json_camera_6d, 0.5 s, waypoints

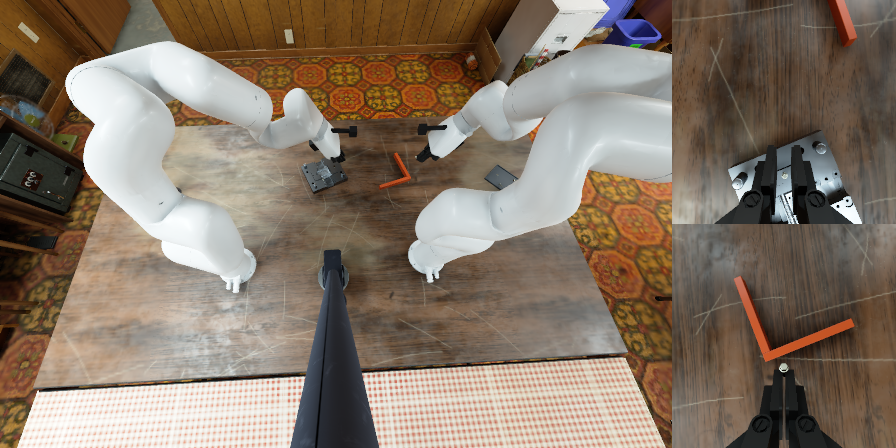R 319 -248 813, -45 38 81, 4 -90 44, 2. L 12 -255 832, 46 30 83, 5 93 -36, 12. Camera 782, 0 -36 -93
{"right": {"position": [0.319, -0.248, 0.813], "rotation": [-0.891, -0.234, -0.389, 0.043, -0.896, 0.441], "gripper": 0.002}, "left": {"position": [0.012, -0.255, 0.832], "rotation": [0.884, -0.211, -0.417, 0.052, 0.931, -0.361], "gripper": 0.012}}

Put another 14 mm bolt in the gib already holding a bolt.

{"right": {"position": [0.203, -0.266, 0.809], "rotation": [-0.745, -0.251, -0.618, -0.023, -0.916, 0.400], "gripper": 0.000}, "left": {"position": [0.064, -0.283, 0.780], "rotation": [0.805, -0.252, -0.537, 0.052, 0.932, -0.359], "gripper": 0.015}}
